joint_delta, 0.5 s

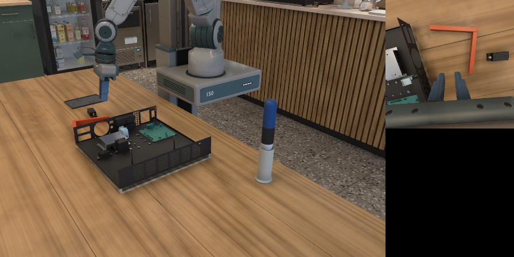R joints 60 30 -35 122 32 28 -20, 55 -446 883, -4 -14 -99, -99 14 2, 18. Torso joints 501. Base. Camera 1146 -868 1304, -72 54 -43, 59 81 0

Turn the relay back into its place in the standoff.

R543486592481447531248500 T499 B500500500
